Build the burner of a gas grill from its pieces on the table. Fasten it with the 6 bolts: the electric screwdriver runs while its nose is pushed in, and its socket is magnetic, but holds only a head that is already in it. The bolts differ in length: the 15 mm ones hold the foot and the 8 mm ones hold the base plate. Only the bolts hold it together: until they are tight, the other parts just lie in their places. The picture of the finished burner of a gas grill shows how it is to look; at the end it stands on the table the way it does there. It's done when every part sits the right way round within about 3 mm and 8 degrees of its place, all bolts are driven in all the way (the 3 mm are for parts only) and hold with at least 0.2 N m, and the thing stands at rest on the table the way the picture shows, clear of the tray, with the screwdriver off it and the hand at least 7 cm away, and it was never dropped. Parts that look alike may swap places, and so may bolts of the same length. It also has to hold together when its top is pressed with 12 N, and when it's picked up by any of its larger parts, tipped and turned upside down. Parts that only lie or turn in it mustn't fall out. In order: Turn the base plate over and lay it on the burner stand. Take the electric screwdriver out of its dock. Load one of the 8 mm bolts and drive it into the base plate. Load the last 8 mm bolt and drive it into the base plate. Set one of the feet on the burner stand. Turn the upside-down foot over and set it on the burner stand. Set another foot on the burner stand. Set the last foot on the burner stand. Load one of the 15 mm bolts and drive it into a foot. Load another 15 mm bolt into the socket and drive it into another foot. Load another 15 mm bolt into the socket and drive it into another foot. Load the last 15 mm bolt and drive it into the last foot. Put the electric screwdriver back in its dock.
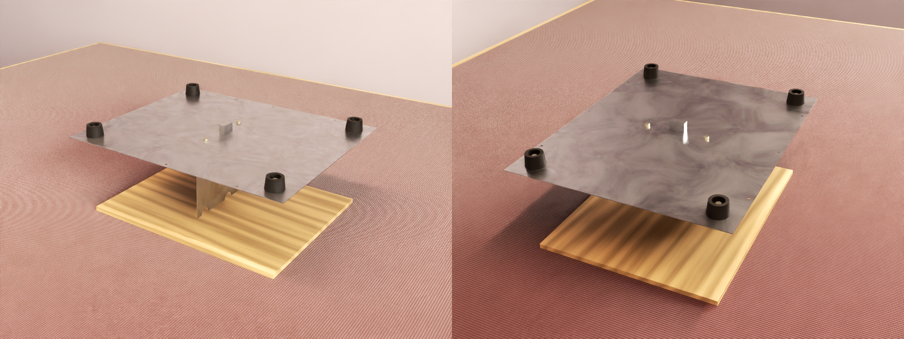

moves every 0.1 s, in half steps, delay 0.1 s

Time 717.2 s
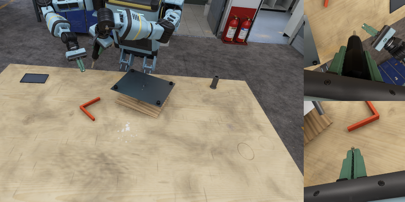C541 R417678512547566441420504440002e343616599 L443629490469587538425453546033e526601505

R536488491489490499500 L490508506
R520494496494494499500 L496504505
R509498500
hold
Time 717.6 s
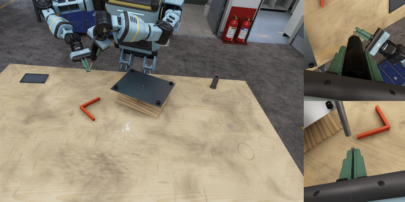C541 R425676510552562440424500435002e344619595 L441632491468587539425452546033e525604505

hold
L502498501502500501500
hold
L500496500
hold
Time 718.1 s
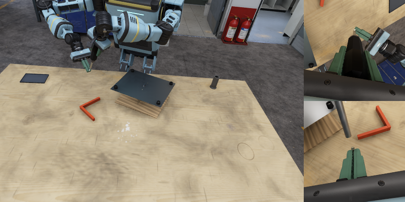C541 R425676510552562440424500435002e344619595 L441632491468586539425452546033e525604505

hold
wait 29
L499504502
L495512506
L492516507
